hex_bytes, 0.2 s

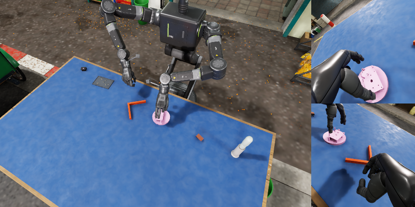R -159 972 880, 34 94 -4, -13 0 -99, 5, tips 18 32 106, 18 62 108, 6 43 74, -10 40 66, -21 39 59. L 10 979 655, -6 100 -1, 15 2 99, 91, tips 15 6 124, 23 -100 125, 6 -99 125, -10 -40 66, -22 -39 59. Base. Camera 1065, -1 81 59, 100 1 0

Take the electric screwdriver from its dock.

800800800800800800F168008008008008008008008008008008008008008008008047F67A78008008000E8800800800800800800800800800800800800800800800800800800
